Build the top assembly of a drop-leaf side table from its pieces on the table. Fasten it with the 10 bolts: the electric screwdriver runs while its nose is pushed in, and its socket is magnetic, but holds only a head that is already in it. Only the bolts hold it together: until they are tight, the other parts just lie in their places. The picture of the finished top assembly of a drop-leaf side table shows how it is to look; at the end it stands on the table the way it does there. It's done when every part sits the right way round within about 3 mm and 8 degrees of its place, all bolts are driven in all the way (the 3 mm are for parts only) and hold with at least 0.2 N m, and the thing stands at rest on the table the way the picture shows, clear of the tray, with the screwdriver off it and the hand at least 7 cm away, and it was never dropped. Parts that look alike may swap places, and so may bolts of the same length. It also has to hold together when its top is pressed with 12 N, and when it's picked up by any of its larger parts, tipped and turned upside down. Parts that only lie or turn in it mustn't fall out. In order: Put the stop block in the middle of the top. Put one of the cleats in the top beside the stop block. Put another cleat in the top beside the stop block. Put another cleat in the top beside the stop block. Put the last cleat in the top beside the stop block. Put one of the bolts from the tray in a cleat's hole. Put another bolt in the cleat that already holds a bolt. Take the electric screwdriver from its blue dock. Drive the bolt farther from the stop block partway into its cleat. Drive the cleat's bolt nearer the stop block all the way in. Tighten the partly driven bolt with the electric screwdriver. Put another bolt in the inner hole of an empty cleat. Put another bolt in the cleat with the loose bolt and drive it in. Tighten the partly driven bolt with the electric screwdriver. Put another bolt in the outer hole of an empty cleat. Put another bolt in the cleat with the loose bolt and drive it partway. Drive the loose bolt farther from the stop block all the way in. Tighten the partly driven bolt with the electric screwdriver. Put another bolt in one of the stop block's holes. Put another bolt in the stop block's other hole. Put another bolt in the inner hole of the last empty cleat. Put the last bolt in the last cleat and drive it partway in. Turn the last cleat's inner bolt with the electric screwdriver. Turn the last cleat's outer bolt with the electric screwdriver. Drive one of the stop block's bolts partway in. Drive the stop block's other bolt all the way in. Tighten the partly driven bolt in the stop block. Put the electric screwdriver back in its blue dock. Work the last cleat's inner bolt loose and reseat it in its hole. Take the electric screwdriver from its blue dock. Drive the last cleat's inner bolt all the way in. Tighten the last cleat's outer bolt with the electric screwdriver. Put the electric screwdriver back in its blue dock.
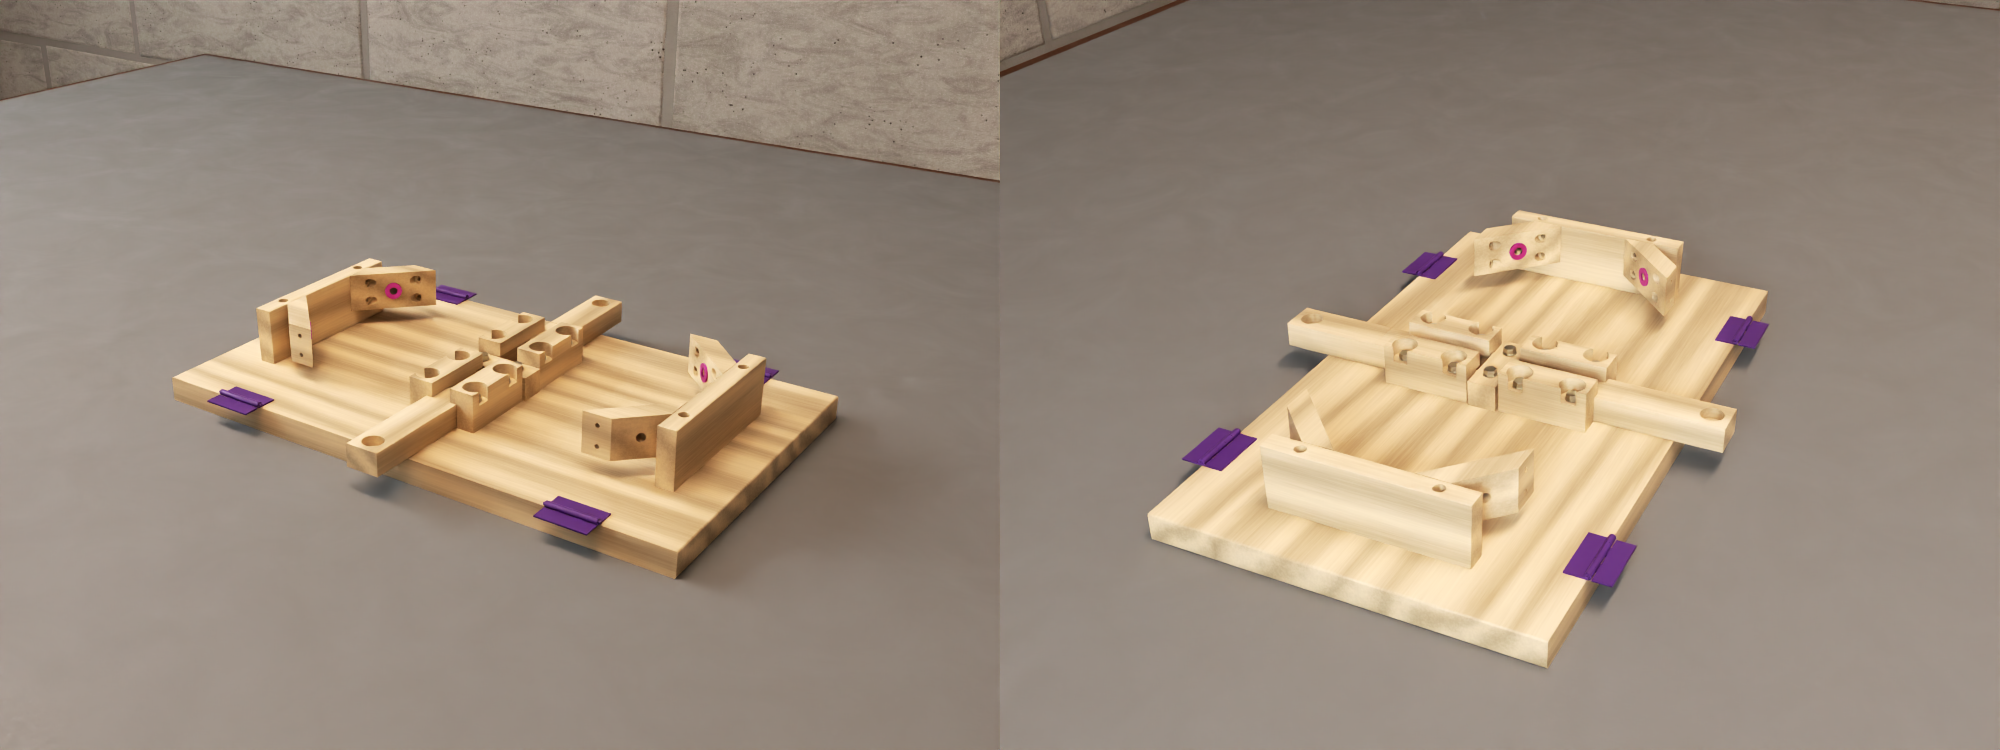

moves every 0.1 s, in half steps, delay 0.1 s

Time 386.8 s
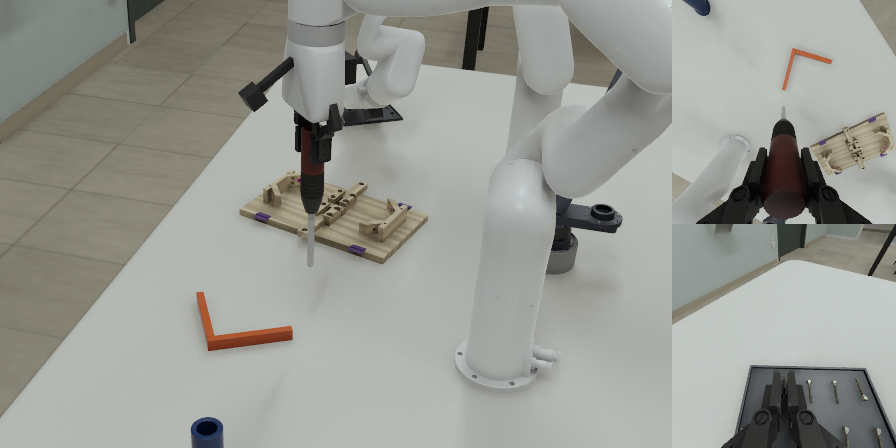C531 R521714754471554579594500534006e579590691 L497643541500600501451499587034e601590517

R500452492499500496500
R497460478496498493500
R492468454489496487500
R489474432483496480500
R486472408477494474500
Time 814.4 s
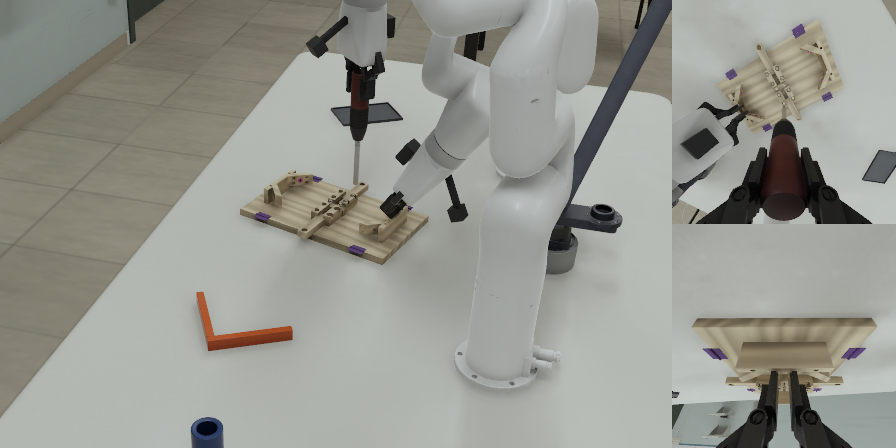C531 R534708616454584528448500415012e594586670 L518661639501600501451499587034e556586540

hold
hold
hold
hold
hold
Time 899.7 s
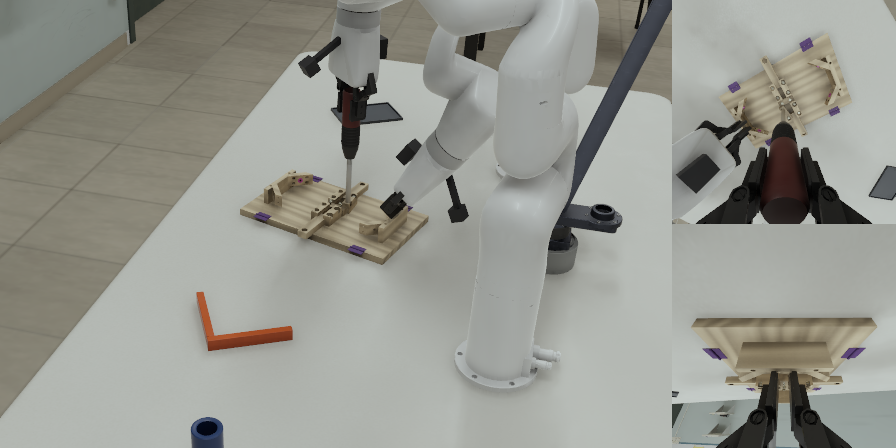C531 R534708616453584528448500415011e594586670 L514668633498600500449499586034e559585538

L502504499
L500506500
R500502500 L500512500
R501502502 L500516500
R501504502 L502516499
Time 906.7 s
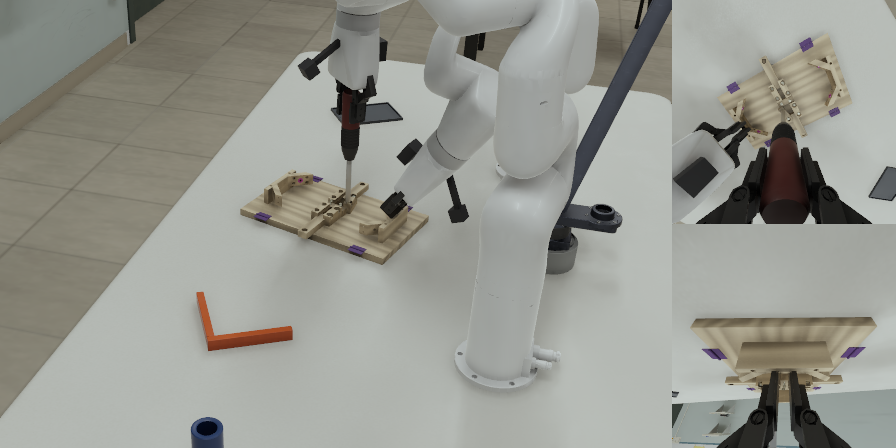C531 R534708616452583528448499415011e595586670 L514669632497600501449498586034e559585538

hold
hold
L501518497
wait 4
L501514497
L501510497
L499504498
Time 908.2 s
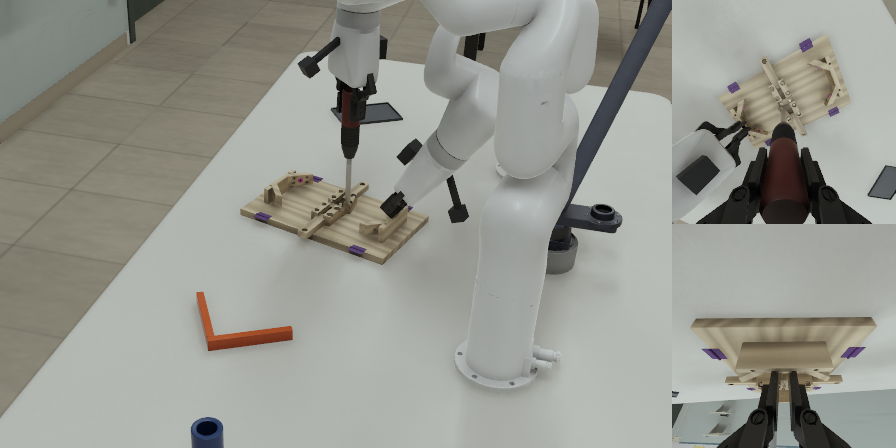C531 R534708616452583528448499415011e595586670 L513668633498600501449498586034e559585538

L501490502
L500490500
L500488500
L501486502
L502484506
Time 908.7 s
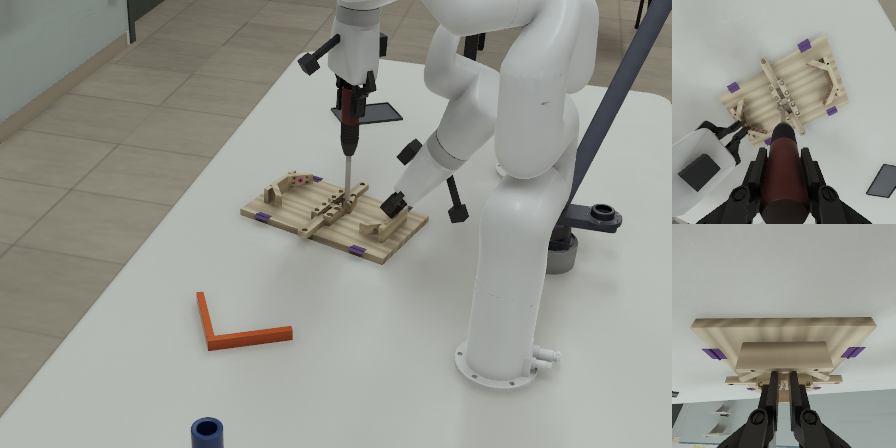C531 R534708616452583528448499415011e595586670 L513666633497600501449498586034e560585538

L506484511
L513490521
L518496530
L517500526
L507498517
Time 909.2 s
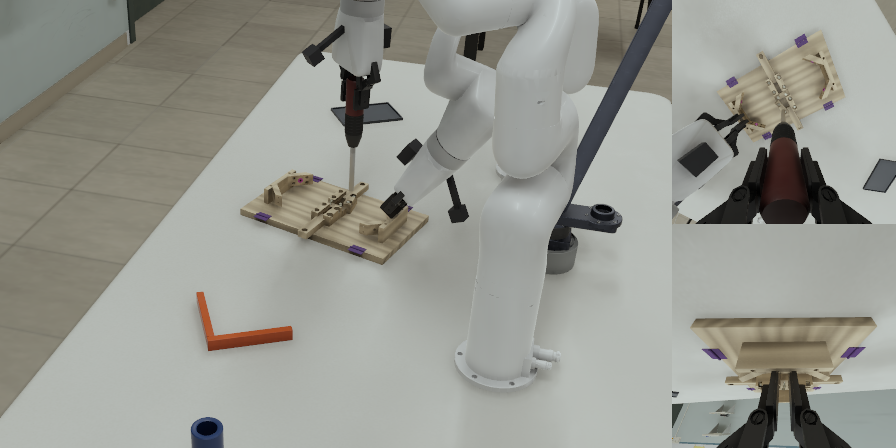C531 R534708616452583528448499415011e595586670 L516664638497600501449498586034e557586540

L502498508
hold
hold
hold
hold
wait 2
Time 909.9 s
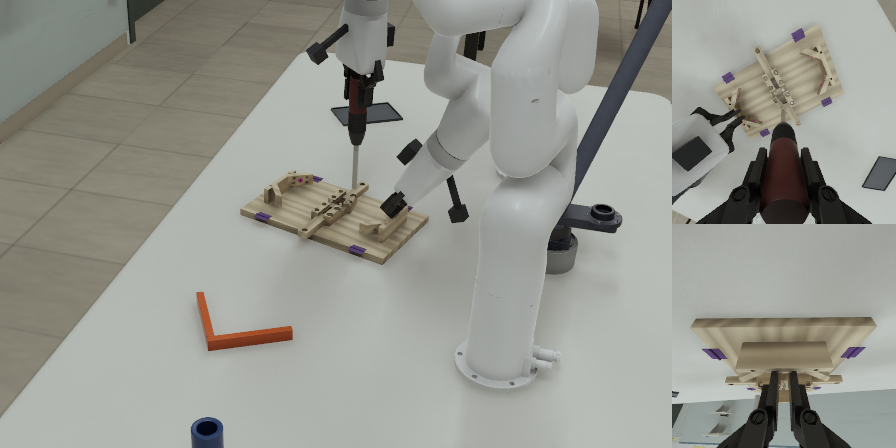C531 R534708616452583528448499415011e595586670 L517664639497600501449498586034e557586540

hold
hold
hold
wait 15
L500500500
L499506498
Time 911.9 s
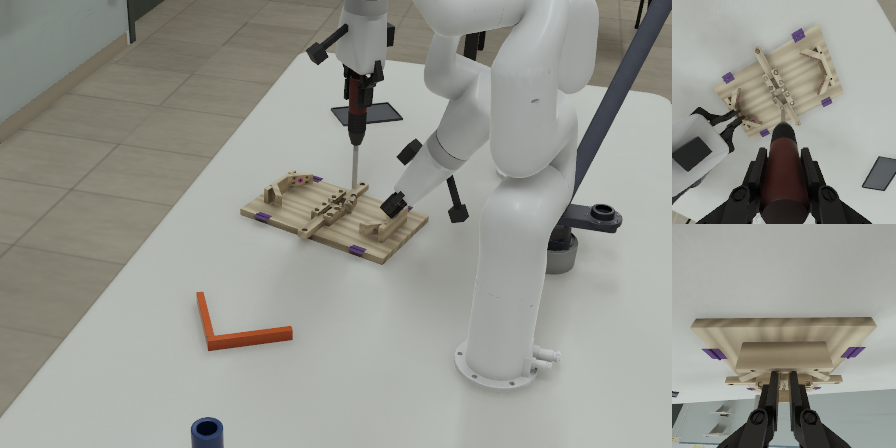C531 R534708616452583528448499415011e595586670 L517664639497600501449498586034e557586540

L499510496
L499510496
L497508497
L499506498
L499504498
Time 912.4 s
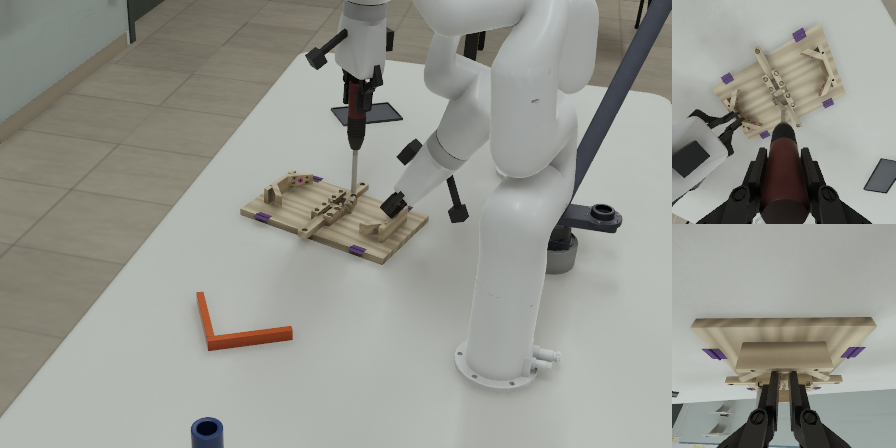C531 R534708616452583528448499415011e595586670 L516667638497600501449498586034e557586540

L500500500
L499502498
hold
L500502500
L500500500
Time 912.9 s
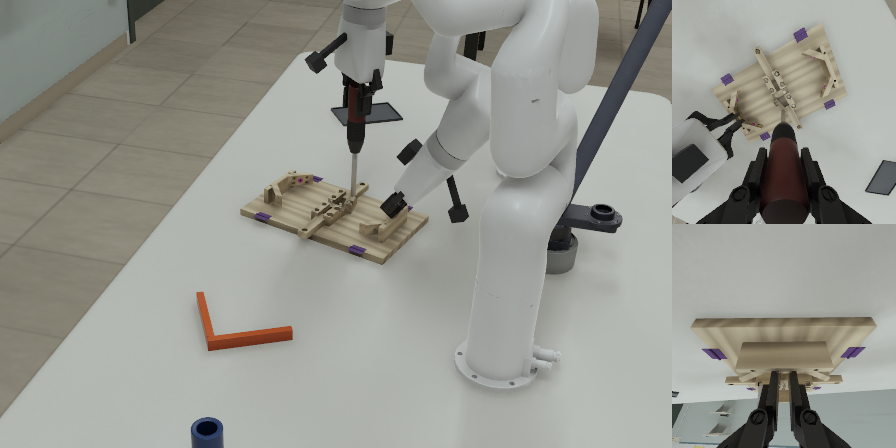C531 R534708616452583528448499415011e595586670 L516668638497600501449498586034e557586540

L502502499
L501506497
L501510496
L503514495
L501518496
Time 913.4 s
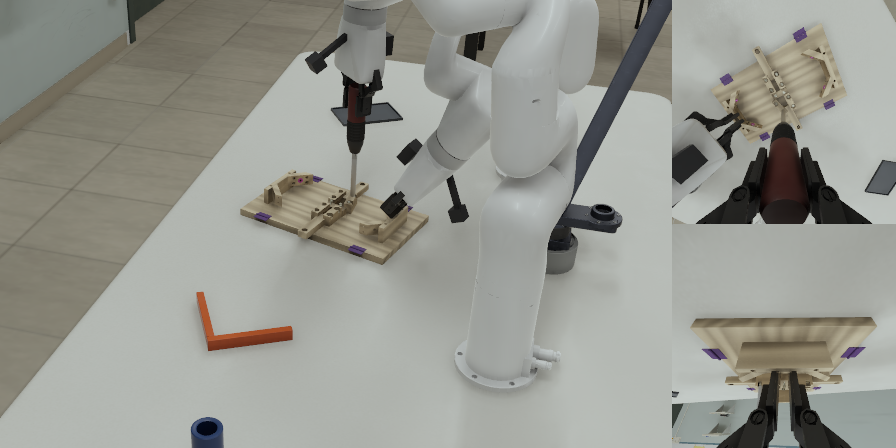C531 R534708616452583528448499415011e595586670 L516668638497600502449497586034e557585540

L501518496
L501518496
L501516496
hold
hold
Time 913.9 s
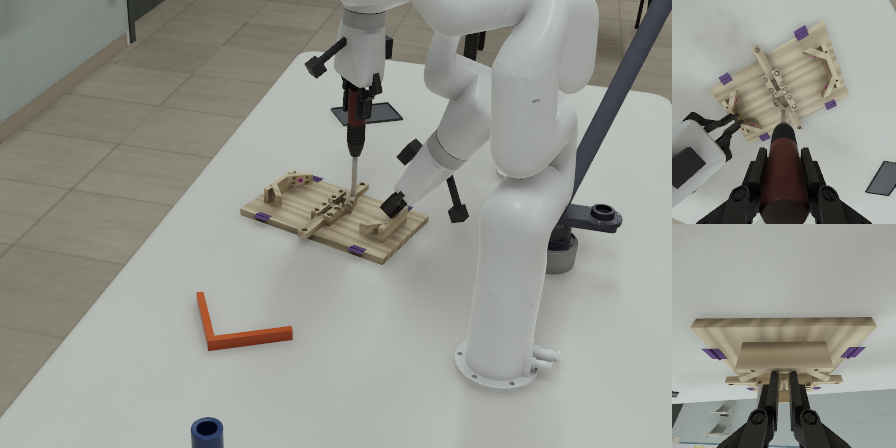C531 R534708616452583528448499415011e595586670 L517670638497600501449497586034e557586540

hold
hold
hold
hold
L501510497
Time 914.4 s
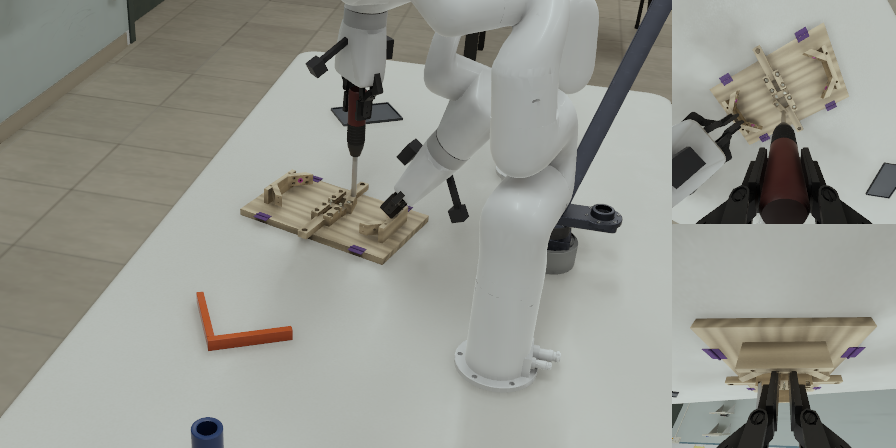C531 R534708616452583528448499415011e595586670 L516670637497600501448497586034e557586540

hold
hold
hold
hold
L499510498
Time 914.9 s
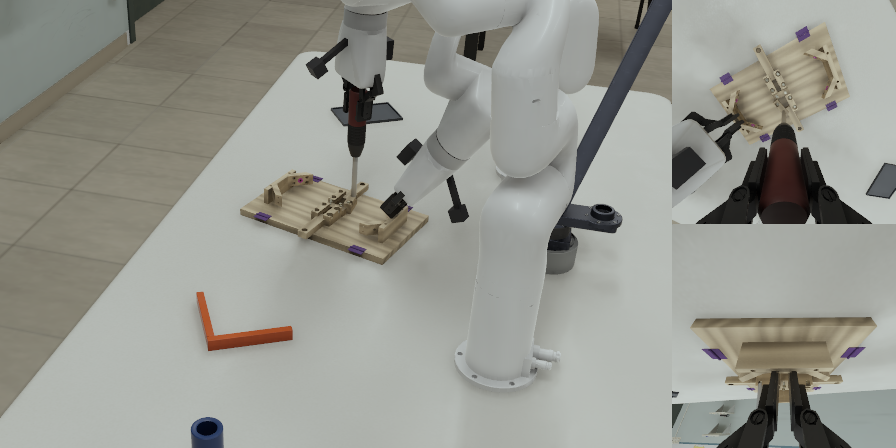C531 R534708616452583528448499415011e595586670 L517670637497600502448497586033e557586540

hold
L499510498
hold
hold
L501506497
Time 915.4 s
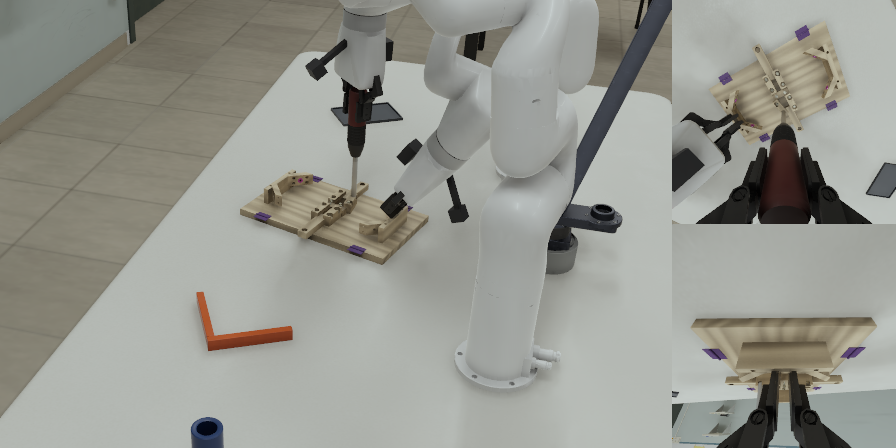C531 R534708616452583528448499415011e595586670 L516670637497600502448497586034e557586540

L502510499
L502510499500502500500
hold
hold
L499506498
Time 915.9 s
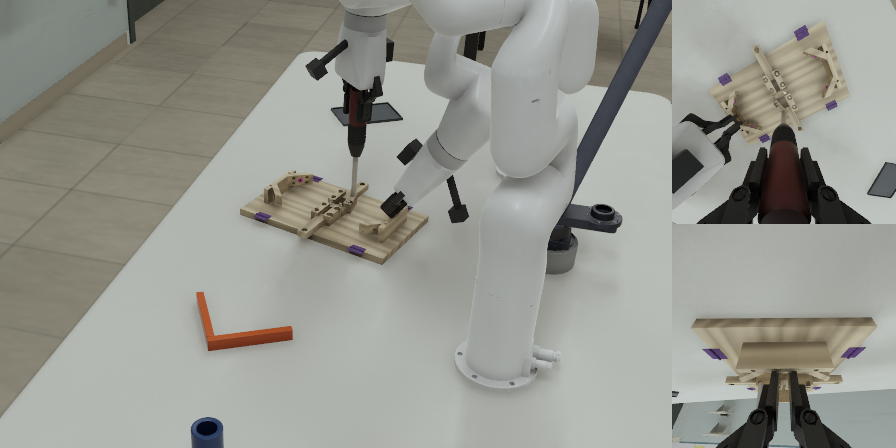C531 R534708616452583528448499415011e595586670 L517671637497600502449497586034e557586540

hold
hold
hold
hold
hold
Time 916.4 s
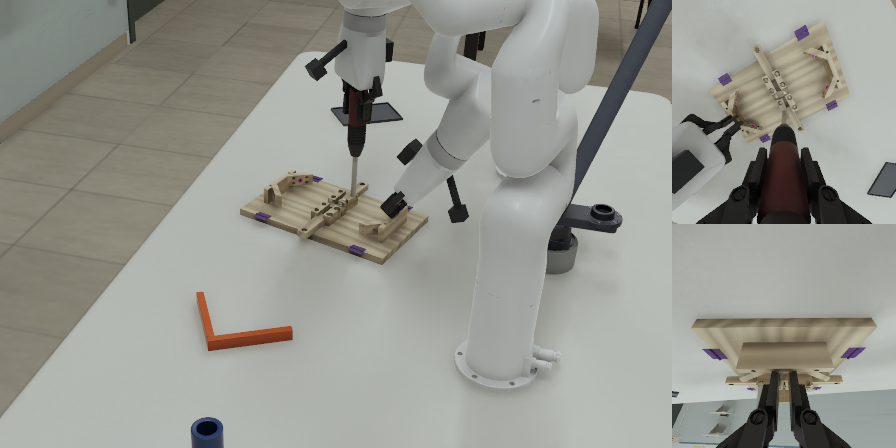C531 R534708616452583528448499415011e595586670 L516671637497600502449497586034e557586540

hold
hold
hold
hold
hold
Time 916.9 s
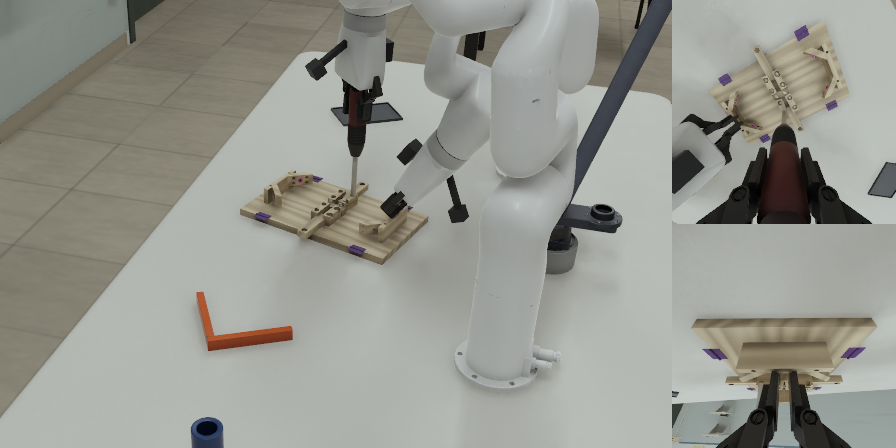C531 R534708616452583528448499415011e595586670 L517671637497600502449497586034e557586540

hold
hold
L501508497
L503508497
hold
